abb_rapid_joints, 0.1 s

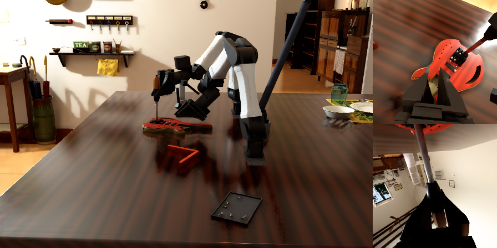R joints 28 5 133 -40 72 -3, 463 -32 913, 69 71 -13, -71 70 -1, 27. L joints 64 20 112 39 136 -106, 360 32 841, 70 21 -68, 26 -97 -3, 24. Camera 263 1599 1262, 4 -96 -28, -100 -4 1
T_ROB_R: MoveAbsJ [27.8,4.8,132.6,-39.8,72.5,-2.7], vmax, fine, tool0;
T_ROB_R: g_MoveTo 27.3;
T_ROB_L: MoveAbsJ [64.1,19.6,111.7,38.7,136.4,-106.1], vmax, fine, tool0;
T_ROB_L: g_MoveTo 24.1;

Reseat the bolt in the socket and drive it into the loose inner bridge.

T_ROB_R: g_MoveTo 17.3;
T_ROB_L: g_MoveTo 24.4;
